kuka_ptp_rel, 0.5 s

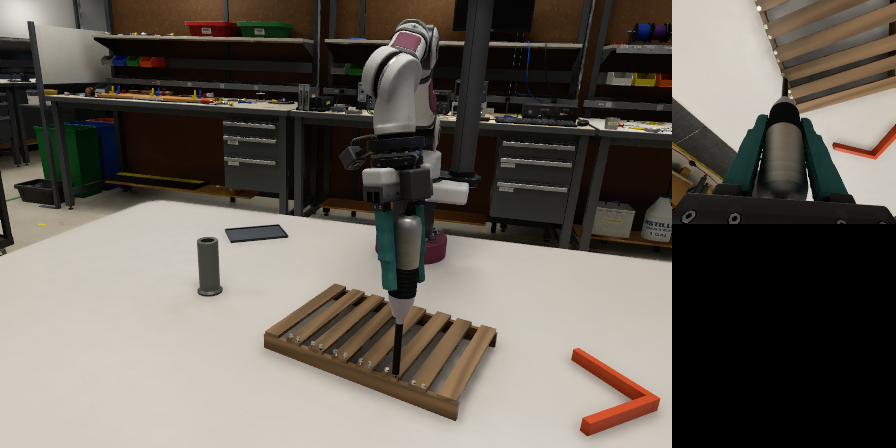R joints -3 50 55 -13 80 -75, 557 62 178, 12 15 -98, -78 62 0, 36. Camera 1126 136 428, -91 -27 -31, -29 96 3

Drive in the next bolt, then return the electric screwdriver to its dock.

PTP_REL {A1 -0.07, A2 -0.20, A3 0.46, A4 0.13, A5 -0.34, A6 0.15}
GRIP(26.4)
